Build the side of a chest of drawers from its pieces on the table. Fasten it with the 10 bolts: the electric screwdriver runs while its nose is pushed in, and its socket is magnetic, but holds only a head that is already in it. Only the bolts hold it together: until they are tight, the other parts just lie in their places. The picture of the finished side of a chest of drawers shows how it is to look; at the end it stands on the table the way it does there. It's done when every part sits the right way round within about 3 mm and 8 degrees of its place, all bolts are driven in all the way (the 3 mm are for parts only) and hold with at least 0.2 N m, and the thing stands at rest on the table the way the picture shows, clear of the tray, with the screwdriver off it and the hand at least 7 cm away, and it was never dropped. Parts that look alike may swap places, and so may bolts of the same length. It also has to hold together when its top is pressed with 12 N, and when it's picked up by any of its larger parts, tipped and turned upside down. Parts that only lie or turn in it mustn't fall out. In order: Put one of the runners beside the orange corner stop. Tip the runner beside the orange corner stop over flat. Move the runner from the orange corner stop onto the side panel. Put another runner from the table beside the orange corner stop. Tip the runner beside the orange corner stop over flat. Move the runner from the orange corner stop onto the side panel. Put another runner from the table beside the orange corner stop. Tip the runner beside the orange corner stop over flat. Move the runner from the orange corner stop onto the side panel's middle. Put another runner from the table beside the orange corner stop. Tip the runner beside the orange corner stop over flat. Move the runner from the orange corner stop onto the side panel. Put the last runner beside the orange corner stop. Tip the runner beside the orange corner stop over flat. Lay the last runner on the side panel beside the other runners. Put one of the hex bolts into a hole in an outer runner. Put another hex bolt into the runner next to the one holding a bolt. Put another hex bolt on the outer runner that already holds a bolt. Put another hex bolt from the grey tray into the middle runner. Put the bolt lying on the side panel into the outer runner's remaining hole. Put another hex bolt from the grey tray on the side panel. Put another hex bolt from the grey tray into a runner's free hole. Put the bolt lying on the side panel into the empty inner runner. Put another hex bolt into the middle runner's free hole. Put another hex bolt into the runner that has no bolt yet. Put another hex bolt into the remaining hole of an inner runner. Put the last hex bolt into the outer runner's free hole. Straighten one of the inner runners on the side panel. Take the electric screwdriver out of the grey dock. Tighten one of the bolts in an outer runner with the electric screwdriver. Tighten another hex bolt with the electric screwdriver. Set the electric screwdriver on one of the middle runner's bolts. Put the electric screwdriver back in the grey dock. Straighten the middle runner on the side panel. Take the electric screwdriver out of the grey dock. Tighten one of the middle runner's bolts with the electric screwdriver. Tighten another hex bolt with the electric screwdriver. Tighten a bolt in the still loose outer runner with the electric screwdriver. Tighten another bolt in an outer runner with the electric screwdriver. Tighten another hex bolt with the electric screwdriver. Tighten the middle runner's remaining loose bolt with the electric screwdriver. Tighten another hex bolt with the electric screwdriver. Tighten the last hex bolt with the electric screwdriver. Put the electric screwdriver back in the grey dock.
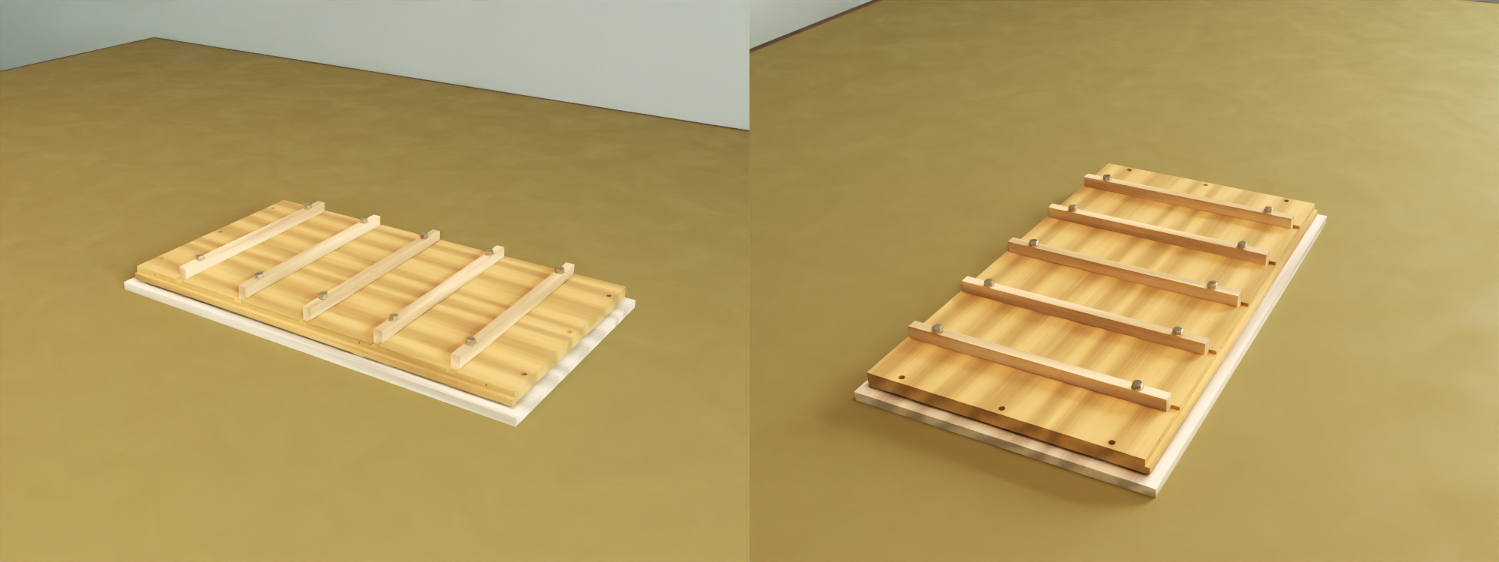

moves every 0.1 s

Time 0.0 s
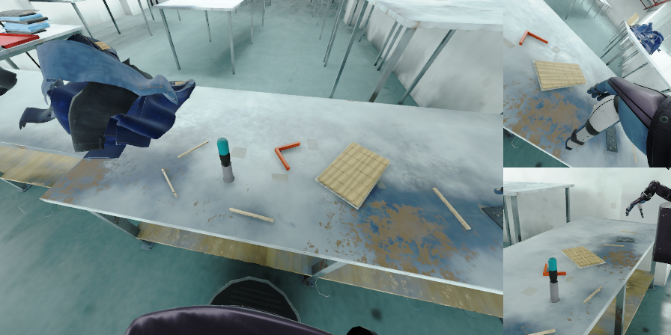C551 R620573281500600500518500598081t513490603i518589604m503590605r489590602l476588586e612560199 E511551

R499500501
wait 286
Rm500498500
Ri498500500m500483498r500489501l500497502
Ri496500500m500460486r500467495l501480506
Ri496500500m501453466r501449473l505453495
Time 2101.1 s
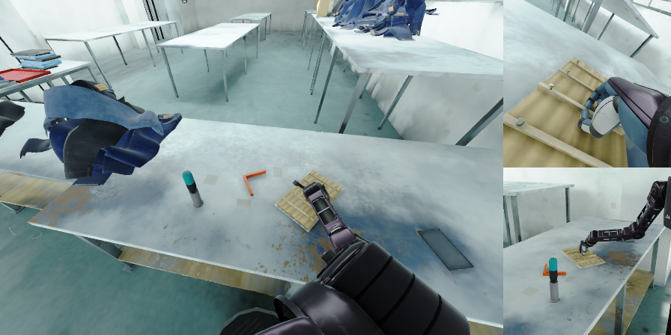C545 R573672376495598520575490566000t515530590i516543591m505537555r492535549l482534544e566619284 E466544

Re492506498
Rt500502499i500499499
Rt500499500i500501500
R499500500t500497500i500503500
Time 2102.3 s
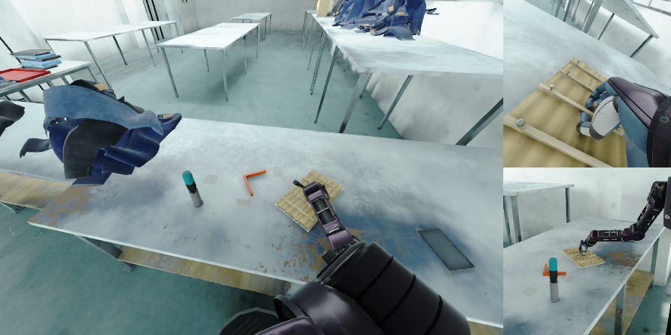C545 R573671376495598520575491566006t515525590i515550591m505537555r492535549l482534545e564620284 E466544

R500483501499500502500t500502500m500499504r500499503l500499503
R500479500499499504500i500501501m500500504r500499504
R500477499498499505500m500500504r500499504l501499503
R501479499498500505500m500500503l501500502
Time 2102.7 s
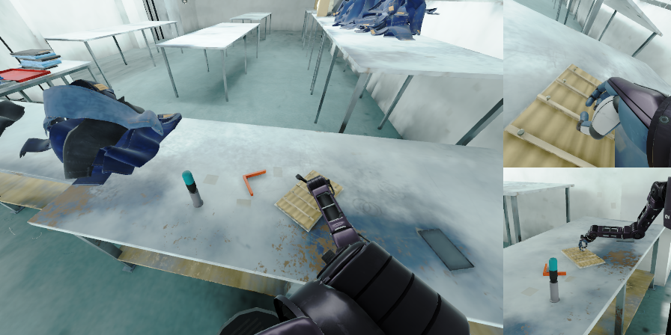C545 R572663376490598518575495567005t515527591i515552592m505537560r492534554l482533548e567618284 E466544

R501483499498500505500r500500502
R500489499l500500501
Rm500500501
R499498500
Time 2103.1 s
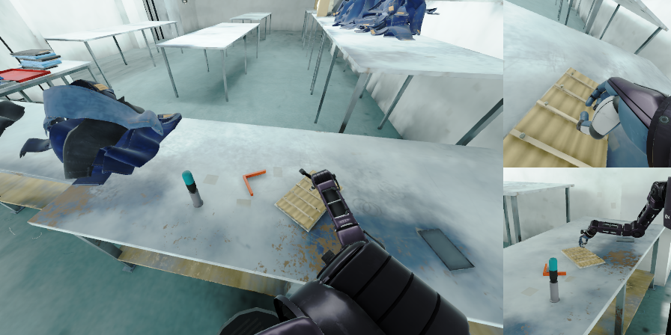C545 R573658376485597517575500567005t515527591i515552592m505537562r492534555l482533550e569617284 E466544

hold
hold
hold
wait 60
R499502499
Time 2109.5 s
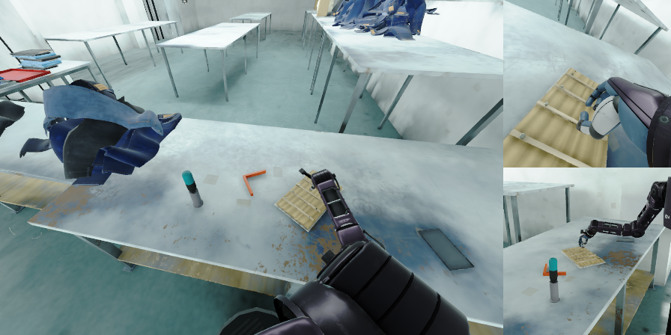C545 R573658376485597517575500567005t515527591i515552592m505537562r492534556l482533550e569617284 E466544

R499506499
R498511500
R499515500
R498518500
